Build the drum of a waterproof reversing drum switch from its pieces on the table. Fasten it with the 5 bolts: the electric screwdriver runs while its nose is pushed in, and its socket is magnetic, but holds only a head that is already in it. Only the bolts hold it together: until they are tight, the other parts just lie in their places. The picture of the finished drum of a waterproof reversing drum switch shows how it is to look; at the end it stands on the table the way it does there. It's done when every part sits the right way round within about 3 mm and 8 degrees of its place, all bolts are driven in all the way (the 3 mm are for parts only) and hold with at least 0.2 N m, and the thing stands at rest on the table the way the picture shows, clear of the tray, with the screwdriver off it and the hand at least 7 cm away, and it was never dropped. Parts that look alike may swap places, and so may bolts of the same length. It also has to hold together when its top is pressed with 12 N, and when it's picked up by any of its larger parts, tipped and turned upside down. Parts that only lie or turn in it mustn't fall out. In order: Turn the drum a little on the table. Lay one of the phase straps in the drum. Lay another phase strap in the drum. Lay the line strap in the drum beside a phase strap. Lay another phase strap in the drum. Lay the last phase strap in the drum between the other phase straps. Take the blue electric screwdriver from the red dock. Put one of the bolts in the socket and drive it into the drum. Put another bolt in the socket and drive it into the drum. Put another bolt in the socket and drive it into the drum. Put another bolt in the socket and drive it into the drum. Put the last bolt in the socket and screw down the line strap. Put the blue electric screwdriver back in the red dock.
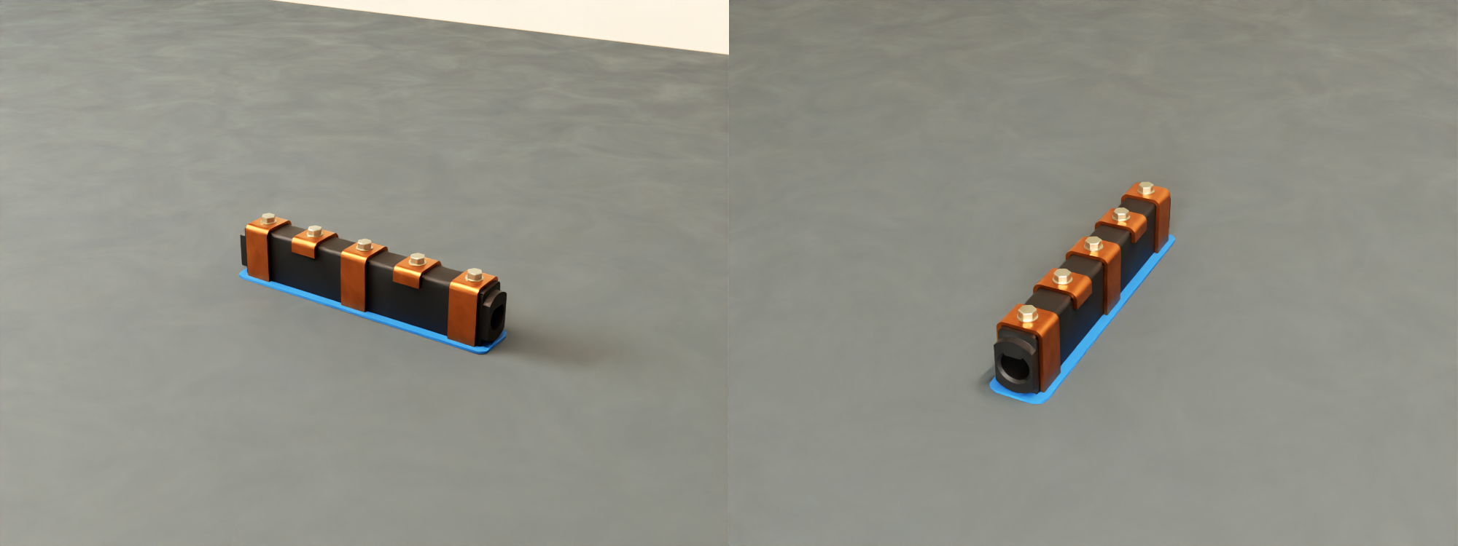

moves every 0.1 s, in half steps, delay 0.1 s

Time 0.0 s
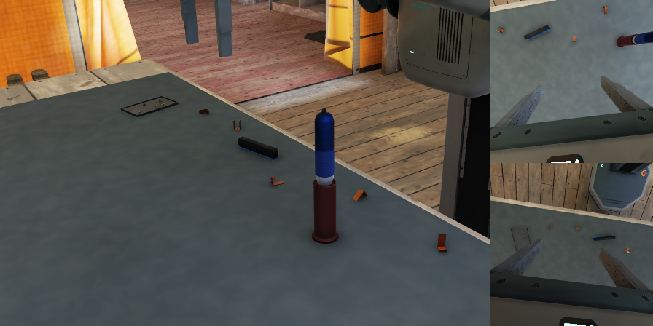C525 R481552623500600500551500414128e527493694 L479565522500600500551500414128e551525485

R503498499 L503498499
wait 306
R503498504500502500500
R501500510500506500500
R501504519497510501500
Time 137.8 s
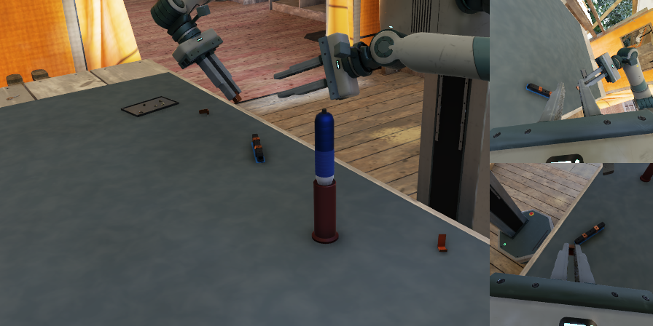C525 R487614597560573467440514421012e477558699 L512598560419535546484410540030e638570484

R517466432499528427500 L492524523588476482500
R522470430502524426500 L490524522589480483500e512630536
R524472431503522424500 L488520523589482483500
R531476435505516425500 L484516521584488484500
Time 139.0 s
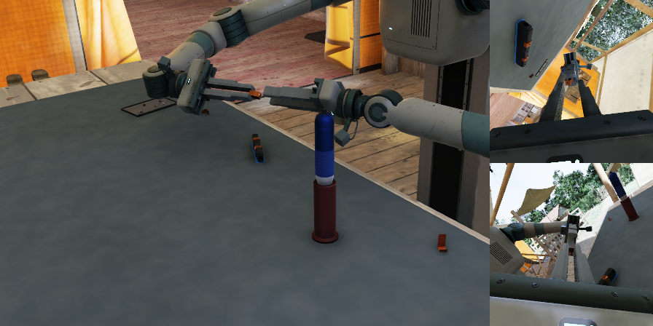C525 R497605573587500451465570438012e482587677 L506605568413500550465429439030e641612498

hold
hold
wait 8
L502498505
L497502514
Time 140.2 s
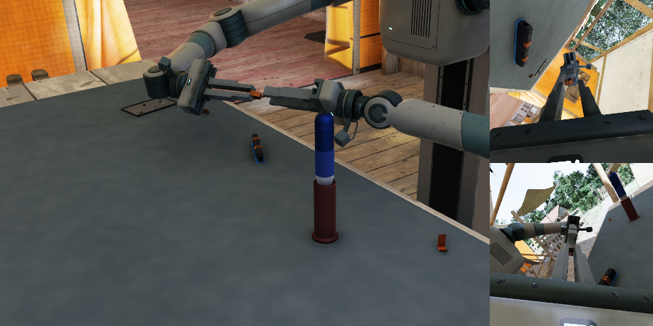C525 R497605573587500451465570438012e482588677 L506605568413500549465429439030e641613498

L491504525
L479506530502498501500
L470502529
L470500525
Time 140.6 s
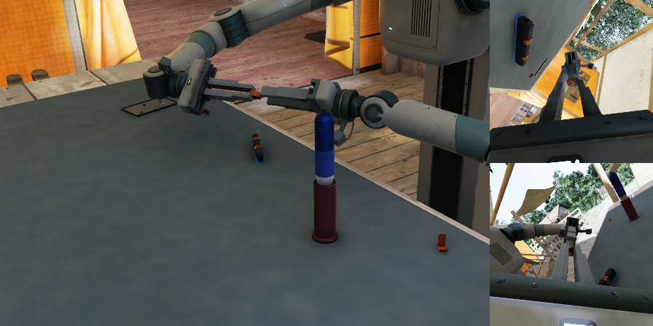C525 R497605573587500451465570438012e482588677 L503606572413499549466430438030e638619503

L476498519501498503500
L486500513
L494498506
hold
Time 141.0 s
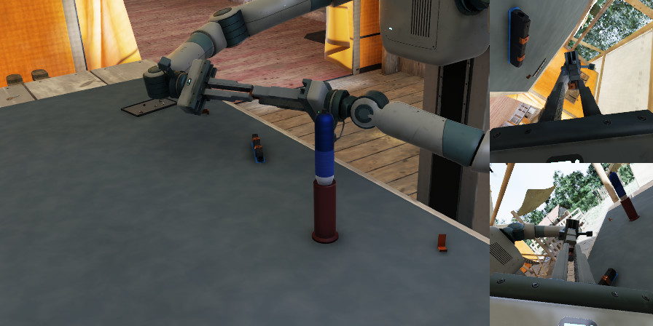C525 R497605573587500451465570438012e482588677 L500606574413498548467429437030e634623506

hold
L502498501500500500484
hold
hold
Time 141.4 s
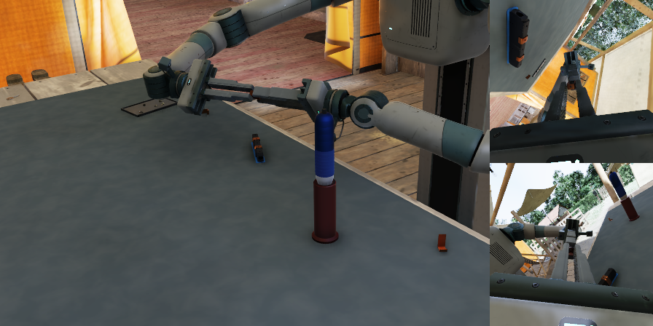C525 R497605573587500451465570438011e482588678 L500606574412498548467429437017e634623506

hold
hold
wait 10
R502496501500500500515
hold
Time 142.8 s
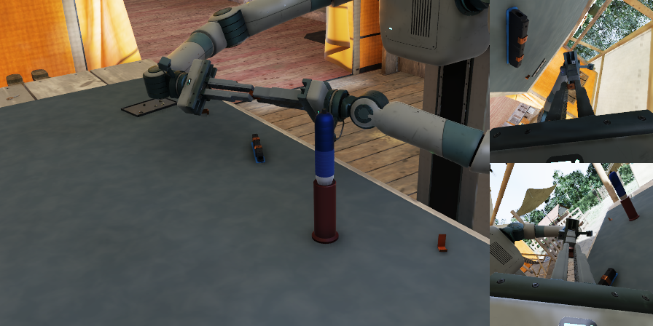C525 R497605573587500451465570438026e482587677 L500606574412498548467429437017e634624506

hold
hold
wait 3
R493498508 L512498495
R484498512 L525498488
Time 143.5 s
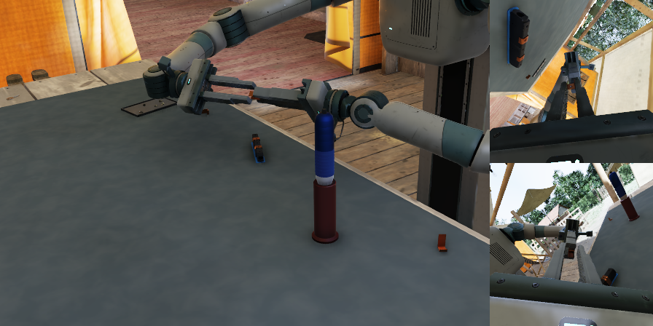C525 R497605573587500451465570438026e482587677 L500606574413498548467429437017e634623506

R477498517 L529500484496500498500
R477498517 L526500487496500495500
L514506487491500488500e505464475
R492498507 L506510489485500478500
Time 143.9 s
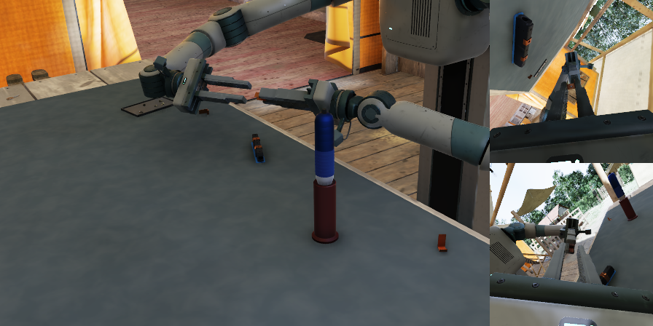C525 R494605575587500451465570438026e482587677 L503607571412500548466429438017e638621504

L496518486475500466500
L493524483468502455500e446416457
L493528480461502447500
L492530477458504440500
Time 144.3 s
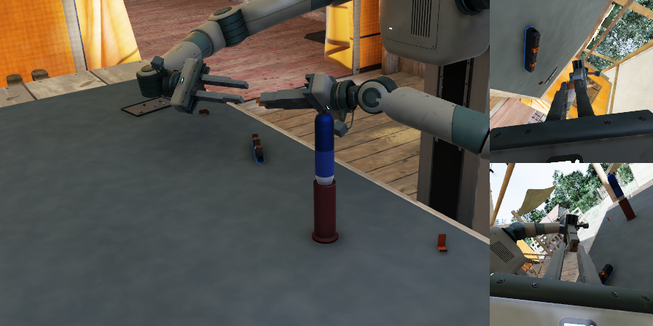C525 R493605576587500451465570438026e482587677 L503610568415524547451429448017e632608496

R503498504 L494534478455504437500e387394477
L494534478455506437500
L494536481455506437500
L495536484456506435500
